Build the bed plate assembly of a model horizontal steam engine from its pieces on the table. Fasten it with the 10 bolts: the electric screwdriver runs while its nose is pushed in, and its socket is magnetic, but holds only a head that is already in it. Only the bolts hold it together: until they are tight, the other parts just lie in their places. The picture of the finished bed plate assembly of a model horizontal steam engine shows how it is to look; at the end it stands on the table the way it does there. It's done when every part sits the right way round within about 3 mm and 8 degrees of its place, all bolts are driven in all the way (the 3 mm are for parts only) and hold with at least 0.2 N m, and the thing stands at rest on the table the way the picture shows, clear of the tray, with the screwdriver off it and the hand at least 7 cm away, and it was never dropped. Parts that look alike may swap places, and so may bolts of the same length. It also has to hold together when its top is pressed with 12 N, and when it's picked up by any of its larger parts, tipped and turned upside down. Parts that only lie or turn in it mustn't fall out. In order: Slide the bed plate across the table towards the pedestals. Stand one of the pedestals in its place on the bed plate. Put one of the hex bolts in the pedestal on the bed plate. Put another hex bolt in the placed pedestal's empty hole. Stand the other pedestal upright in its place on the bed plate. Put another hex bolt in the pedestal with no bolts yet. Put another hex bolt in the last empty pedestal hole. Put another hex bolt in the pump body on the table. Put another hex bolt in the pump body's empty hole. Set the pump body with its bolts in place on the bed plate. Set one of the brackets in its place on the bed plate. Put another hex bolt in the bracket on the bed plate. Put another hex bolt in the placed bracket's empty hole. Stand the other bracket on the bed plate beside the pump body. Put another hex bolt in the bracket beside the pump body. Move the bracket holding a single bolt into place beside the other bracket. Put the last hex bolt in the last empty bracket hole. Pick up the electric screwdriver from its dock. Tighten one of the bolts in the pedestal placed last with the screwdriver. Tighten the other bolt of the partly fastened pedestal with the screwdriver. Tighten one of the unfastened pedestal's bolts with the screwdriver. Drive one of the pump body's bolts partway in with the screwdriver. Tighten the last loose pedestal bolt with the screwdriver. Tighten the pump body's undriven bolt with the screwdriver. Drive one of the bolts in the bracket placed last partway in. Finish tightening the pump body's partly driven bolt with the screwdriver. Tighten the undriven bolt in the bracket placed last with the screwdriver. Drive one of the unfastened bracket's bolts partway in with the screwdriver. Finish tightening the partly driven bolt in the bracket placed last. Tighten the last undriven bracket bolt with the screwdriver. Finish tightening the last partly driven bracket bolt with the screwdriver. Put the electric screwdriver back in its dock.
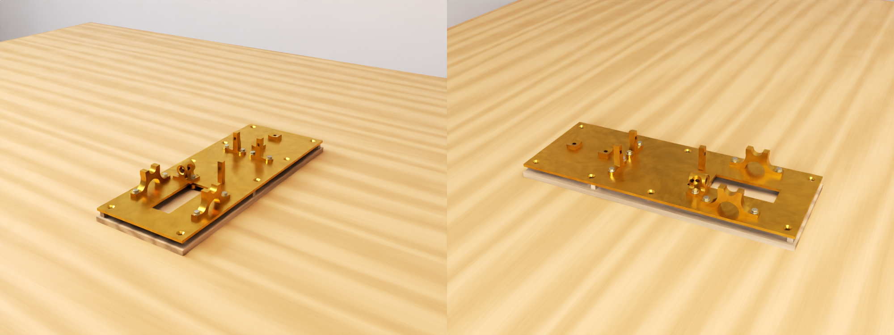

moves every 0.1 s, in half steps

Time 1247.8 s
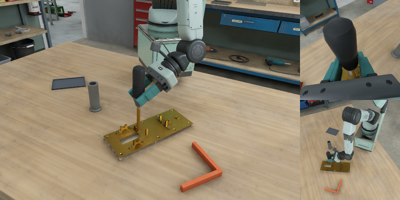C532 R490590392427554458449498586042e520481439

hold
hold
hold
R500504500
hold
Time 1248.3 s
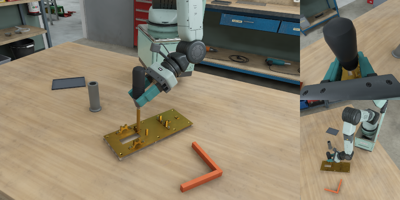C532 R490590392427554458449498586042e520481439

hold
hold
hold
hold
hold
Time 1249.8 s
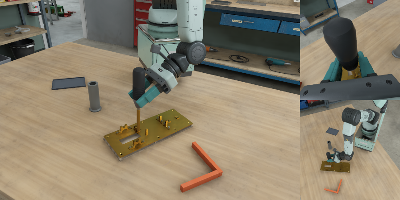C532 R490591392427554458449498586042e520482439

R501504498500500503500
hold
R500504497502500501500
R501504496503500503500
R501506496503500503500
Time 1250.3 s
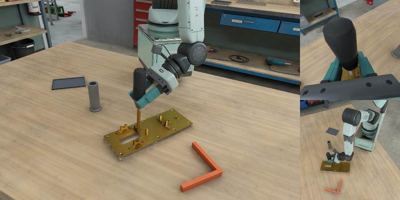C532 R490591391426553459449495586042e521483438

R501506498503500503500
R500504497
R500504497502500501500
R500506497502500501500
hold
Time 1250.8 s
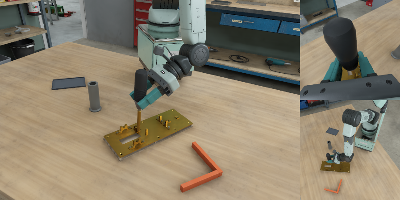C532 R491592391425553460449492586042e522484438

hold
hold
hold
hold
hold
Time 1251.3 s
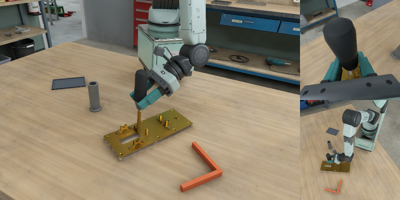C532 R491592391425553460449492586042e522484438

hold
R499506502
hold
hold
hold
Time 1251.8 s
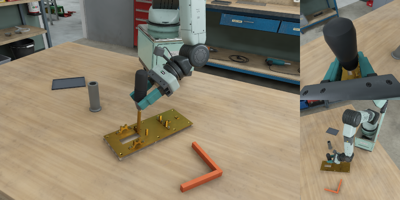C532 R491592391425553459448492585042e522484438

hold
R498506499
hold
hold
hold
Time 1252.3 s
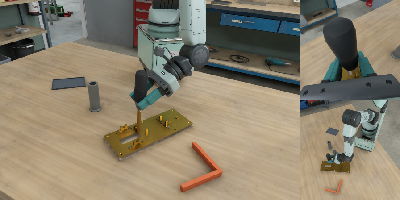C532 R491592391425553460449492586042e522484438

hold
hold
hold
hold
hold
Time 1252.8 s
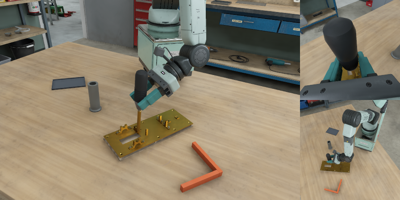C532 R491592391425553460449492586042e522484438

hold
hold
hold
hold
hold
